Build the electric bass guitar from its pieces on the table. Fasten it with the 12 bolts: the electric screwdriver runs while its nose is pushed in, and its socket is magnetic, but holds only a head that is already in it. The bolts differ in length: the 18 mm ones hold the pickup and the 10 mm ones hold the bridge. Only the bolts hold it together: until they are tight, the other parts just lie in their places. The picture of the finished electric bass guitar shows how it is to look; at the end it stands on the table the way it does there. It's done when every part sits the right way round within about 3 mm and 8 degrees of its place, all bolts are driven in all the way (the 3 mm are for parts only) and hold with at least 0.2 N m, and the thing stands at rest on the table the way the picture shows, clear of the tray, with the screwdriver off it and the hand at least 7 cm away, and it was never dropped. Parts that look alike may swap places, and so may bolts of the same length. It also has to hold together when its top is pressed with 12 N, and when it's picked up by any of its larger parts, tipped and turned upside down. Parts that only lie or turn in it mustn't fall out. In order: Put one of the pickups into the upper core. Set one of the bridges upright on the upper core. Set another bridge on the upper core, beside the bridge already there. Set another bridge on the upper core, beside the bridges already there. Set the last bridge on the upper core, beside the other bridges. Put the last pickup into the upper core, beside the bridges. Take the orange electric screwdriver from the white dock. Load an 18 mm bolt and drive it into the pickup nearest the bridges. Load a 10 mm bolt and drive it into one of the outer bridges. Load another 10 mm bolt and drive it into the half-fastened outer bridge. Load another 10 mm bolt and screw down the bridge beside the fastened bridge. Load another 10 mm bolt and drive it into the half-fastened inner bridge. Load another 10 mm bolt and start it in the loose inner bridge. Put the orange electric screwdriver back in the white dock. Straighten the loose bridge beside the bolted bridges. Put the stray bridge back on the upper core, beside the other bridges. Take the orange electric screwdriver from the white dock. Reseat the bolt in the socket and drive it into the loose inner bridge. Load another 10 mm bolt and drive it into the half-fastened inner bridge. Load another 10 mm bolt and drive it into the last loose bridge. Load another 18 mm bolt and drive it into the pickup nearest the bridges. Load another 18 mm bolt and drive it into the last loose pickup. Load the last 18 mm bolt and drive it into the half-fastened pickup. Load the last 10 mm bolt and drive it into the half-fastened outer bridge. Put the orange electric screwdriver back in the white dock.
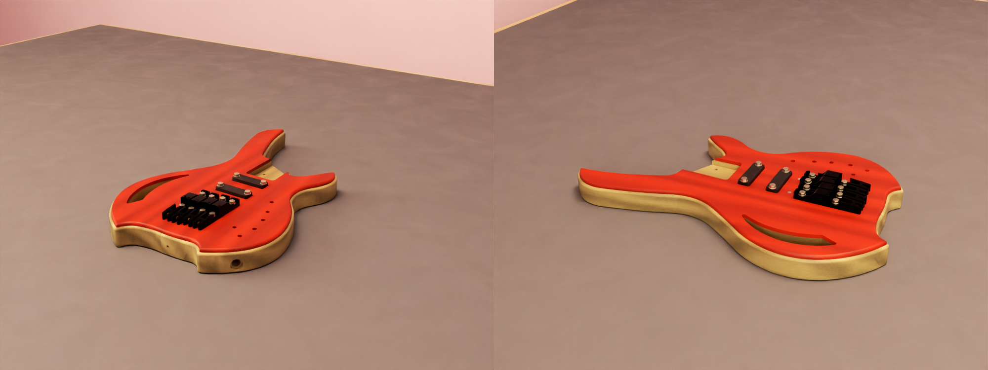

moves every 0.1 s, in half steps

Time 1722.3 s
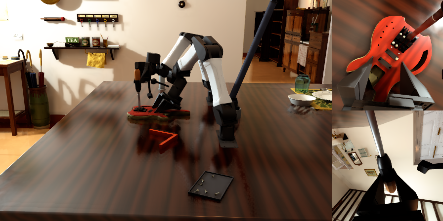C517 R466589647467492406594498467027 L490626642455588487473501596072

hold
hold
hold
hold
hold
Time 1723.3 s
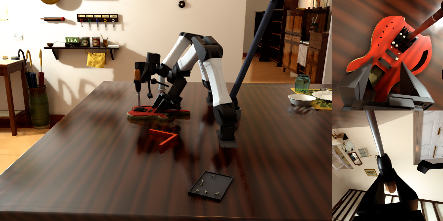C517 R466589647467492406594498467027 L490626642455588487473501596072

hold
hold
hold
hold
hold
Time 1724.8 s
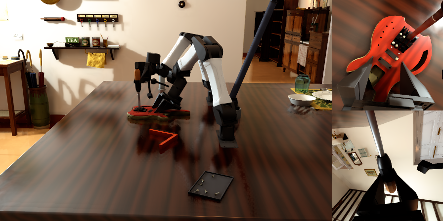C517 R466589647467492406594498467027 L490626642455588487473501596072

R501496498501500506500
R501490498500502510500
R501482498500502514500
R503474499499502519500
R503466499500500522500
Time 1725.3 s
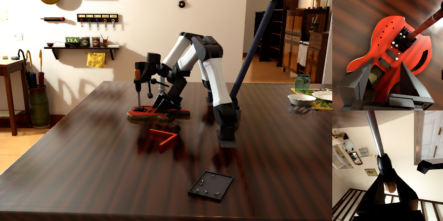C517 R467589646466492406594499466027 L490626642455588487473501596072

R503456499499500526500
R502450501497500529500
R503442502496500534500
R504436505495498535500
R507434505494496537500
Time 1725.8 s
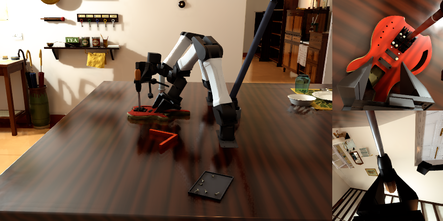C517 R467589647464492407593501464027 L490626642455588487473501596072

R507432507
R509432508
R510432510
R510434510493494534500
hold
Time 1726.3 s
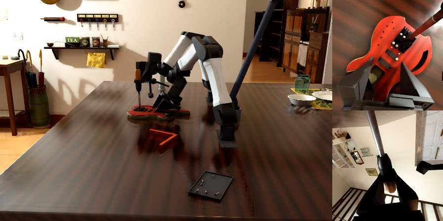C517 R467588648464493407593501463027 L490626643455588487474501597072

R511436505
R511436505
R513436506492492533500
R512436508
R512438508
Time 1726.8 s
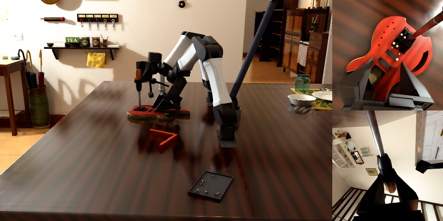C517 R467588650463493407593501463027 L490626643455588488475500597072

R512438508
R512438508
R512438508
R512438508494494533500
R512438508
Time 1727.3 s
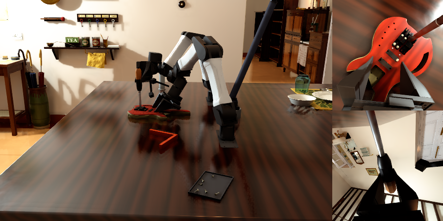C517 R467588651464492407593500464027 L490626644455588488475500597072

hold
hold
hold
hold
hold
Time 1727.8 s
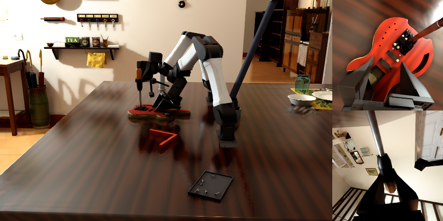C517 R468588652464492407593500464027 L490626644454588489475500597071

hold
hold
hold
hold
hold
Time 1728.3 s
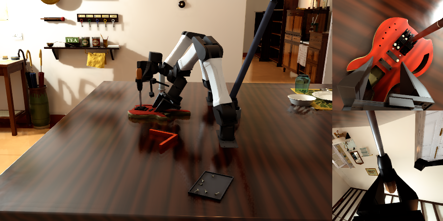C517 R468588652464492407593501464027 L490626644454588489475500597072

hold
hold
hold
hold
hold
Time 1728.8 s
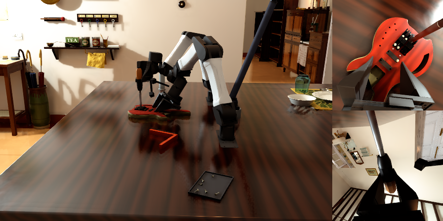C517 R468588652464492407593500464027 L490626644454588489475500597071

hold
hold
hold
hold
hold
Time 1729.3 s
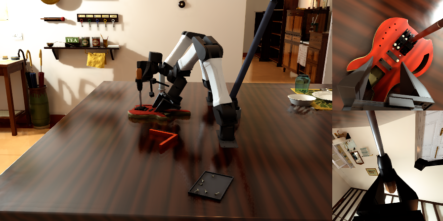C517 R468588652464492407593500464027 L490626644454588489476500597071

hold
hold
hold
hold
hold
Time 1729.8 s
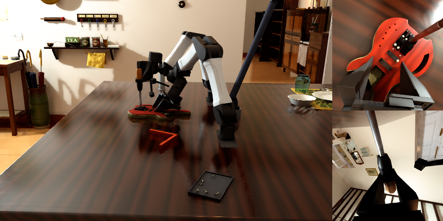C517 R468588652464493407593500464027 L490626644454588489476500597072

hold
hold
hold
hold
hold
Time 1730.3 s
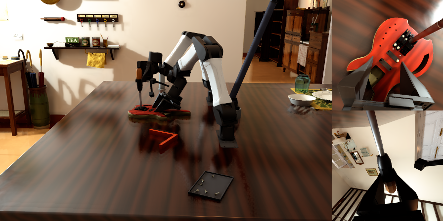C517 R468588652464493407593500464027 L490626644454588489476500597072

hold
hold
hold
hold
hold
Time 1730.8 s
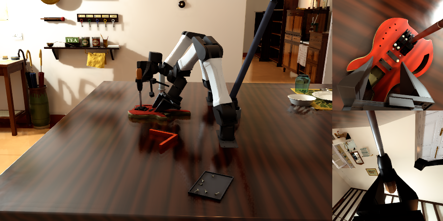C517 R468588652464493407593500464027 L490626644454588488476500597072

hold
hold
hold
hold
hold
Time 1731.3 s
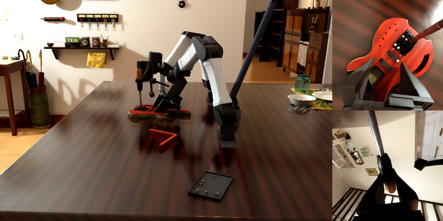C517 R468588652464493407593500464027 L490626644454588488475500597072

hold
hold
hold
hold
hold
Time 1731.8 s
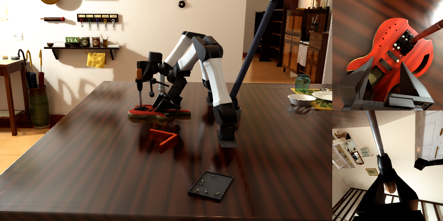C517 R468588652464493407593500464027 L490626644454588488475500597072

hold
hold
hold
hold
hold
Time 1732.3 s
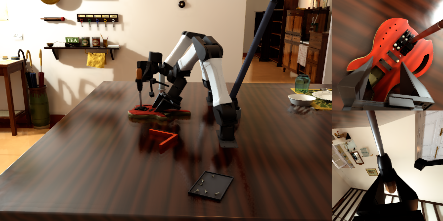C517 R468588652464493407593500464027 L490626644454588488475500597071

hold
hold
hold
hold
hold
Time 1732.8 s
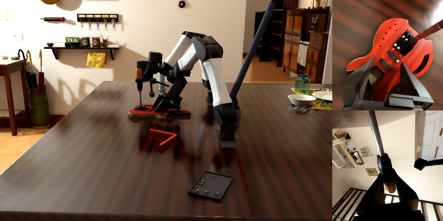C517 R468588652464493407593500464027 L490626644454588488475500597072

hold
hold
hold
hold
hold
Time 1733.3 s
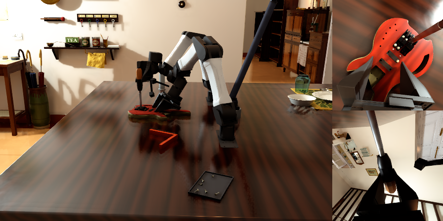C517 R468588652464493407593500464027 L490626644454588488475500597072

hold
hold
hold
hold
hold
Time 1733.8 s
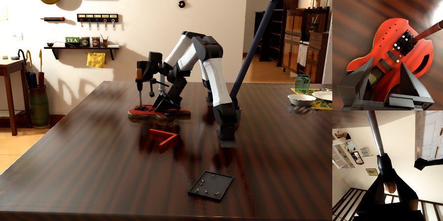C517 R468588652464493407593500464027 L490626644454588488475500597072

hold
hold
hold
hold
hold
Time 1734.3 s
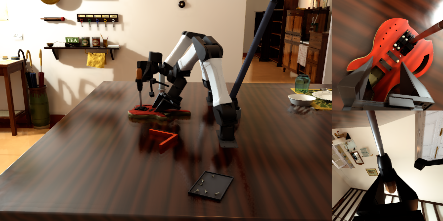C517 R468588652464493407593500464027 L490626644454588488475500597072

hold
hold
hold
hold
hold
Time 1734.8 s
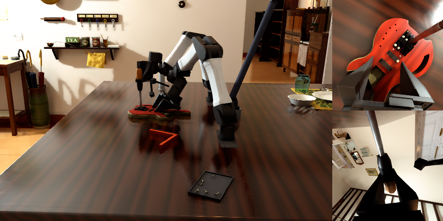C517 R468588652464493407593500464027 L490626644454588488475500597072

hold
hold
hold
hold
hold
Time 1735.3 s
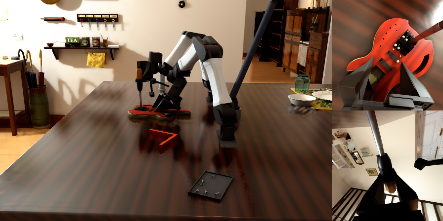C517 R468588652464493407593500464027 L490626644454588488475500597072

hold
hold
hold
hold
hold
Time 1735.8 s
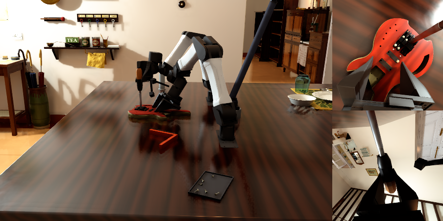C517 R468588652464493407593500464027 L490626644454588488475500597072

hold
hold
hold
hold
hold
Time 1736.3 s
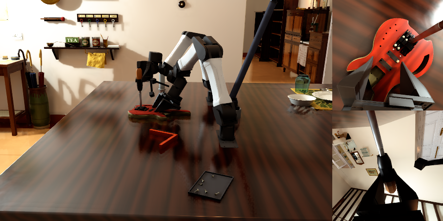C517 R468588652464493407593500464027 L490626644454588488475500597072

hold
hold
hold
hold
hold
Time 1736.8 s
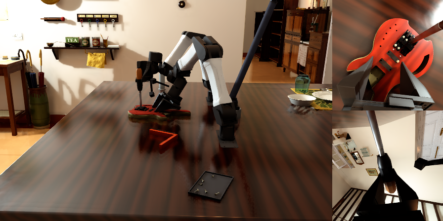C517 R468588652464493407593500464027 L490626644454588488475500597072

hold
hold
hold
hold
hold
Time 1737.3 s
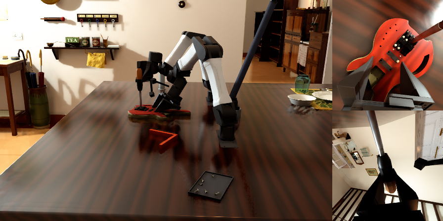C517 R468588652464493407593500464027 L490626644454588488475500597072

hold
hold
hold
hold
hold
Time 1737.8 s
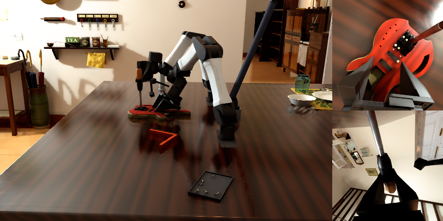C517 R468588652464493407593500464027 L490626644454588488475500597072

hold
hold
hold
hold
hold
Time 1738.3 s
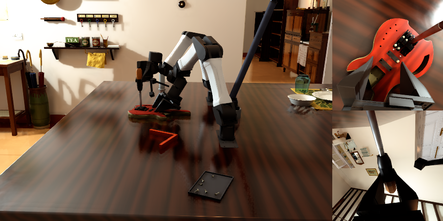C517 R468588652464493407593500464027 L490626644454588488475500597072

hold
hold
hold
hold
hold
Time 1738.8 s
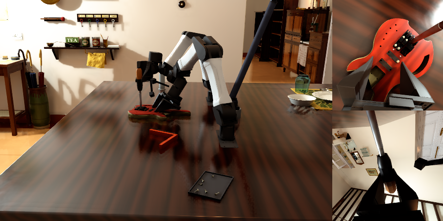C517 R468588652464493407593500464027 L490626644454588488475500597072

hold
hold
hold
hold
hold
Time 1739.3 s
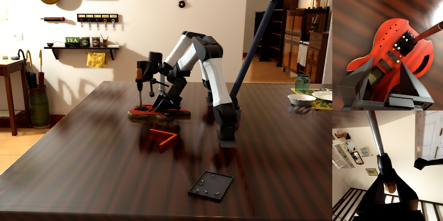C517 R468588652464493407593500464027 L489626644454588488475500597072

hold
hold
hold
hold
hold
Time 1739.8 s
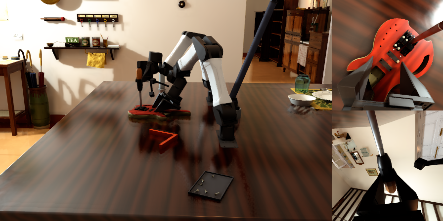C517 R468588652464493407593500464027 L489626643454588488475500597072

hold
hold
hold
hold
hold
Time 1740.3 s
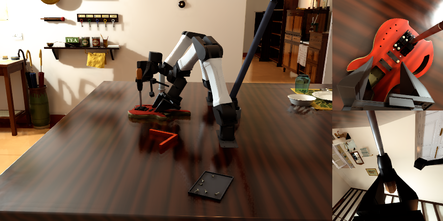C517 R468588652464493407593500464027 L489626643454588488475500597072

hold
hold
hold
hold
hold
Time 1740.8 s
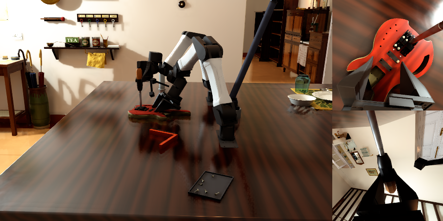C517 R468588652464493407593500464027 L489626643454588488475500597072

hold
hold
hold
hold
hold
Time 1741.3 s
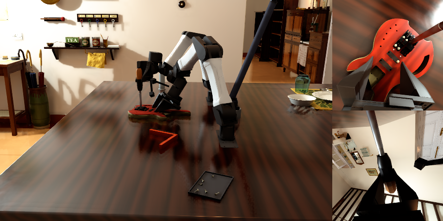C517 R468588652464493407593500464027 L489626643454588488475500597072

hold
hold
hold
hold
hold
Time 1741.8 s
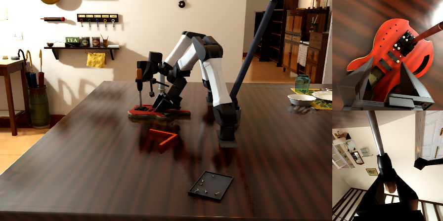C517 R468588652464493407593500464027 L489626643454588488475500597072

hold
hold
hold
hold
hold
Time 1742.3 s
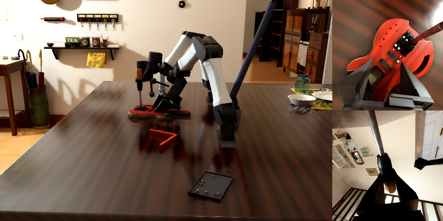C517 R468588652464493407593500464027 L489626643454588488475500597072

hold
hold
hold
hold
hold
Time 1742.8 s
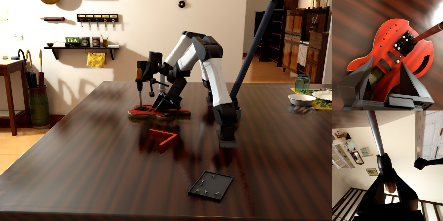C517 R468588652464493407593500464027 L489626643454588488475500597072

hold
hold
hold
hold
hold
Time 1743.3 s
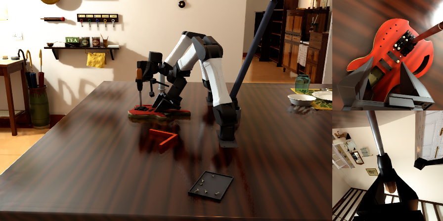C517 R468588652464493407593500464027 L489626643454588488475500597072

hold
hold
hold
hold
hold
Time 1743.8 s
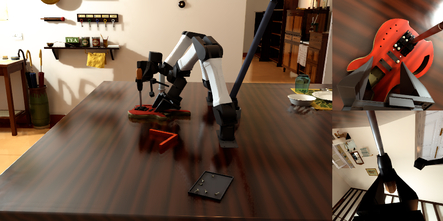C517 R468588652464493407593500464027 L489626643454588488475500597072

hold
hold
hold
hold
hold
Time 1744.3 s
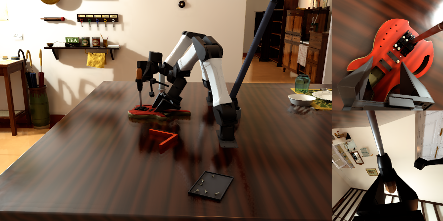C517 R468588652464493407593500464027 L489626643454588488475500597072

hold
hold
hold
hold
hold
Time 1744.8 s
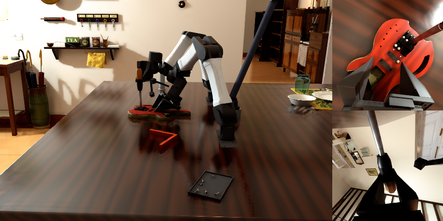C517 R468588652464493407593500464027 L489626643454588488475500597072

hold
hold
hold
hold
hold
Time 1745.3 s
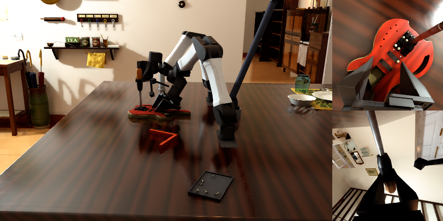C517 R468588652464493407593500464027 L489626643454588488475500597072

hold
hold
hold
hold
hold
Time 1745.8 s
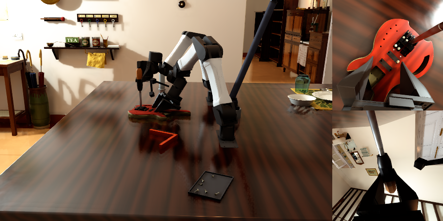C517 R468588652464493407593500464027 L489626643454588488475500597072

hold
hold
hold
hold
hold
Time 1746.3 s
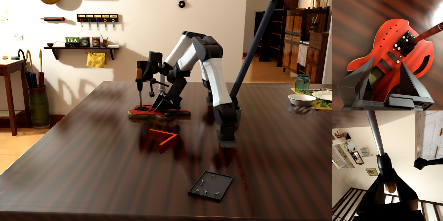C517 R468588652464493407593500464027 L489626643454588488475500597072

hold
hold
hold
hold
hold
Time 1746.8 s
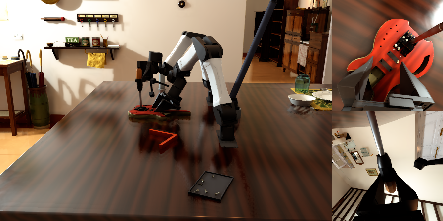C517 R468588652464493407593500464027 L489626643454588488475500597072

hold
hold
hold
hold
hold
